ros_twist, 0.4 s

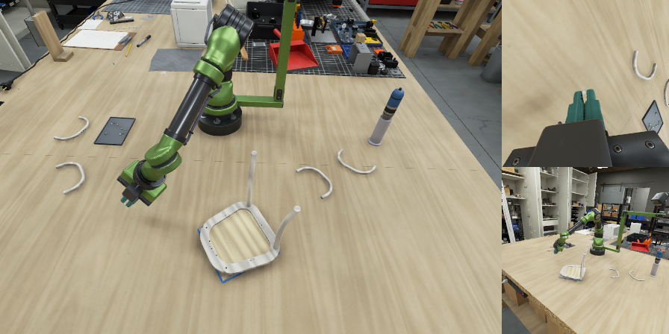R 423 -190 70, -8 -58 -81, -37 -73 57, 6. Camera 835 110 656, -68 1 -73, -2 100 3

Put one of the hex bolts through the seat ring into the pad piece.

twist: {linear: {x: 0.130, y: 0.190, z: -0.001}, angular: {x: 0.18, y: -0.67, z: -0.17}}
gripper: {position: 0.000}
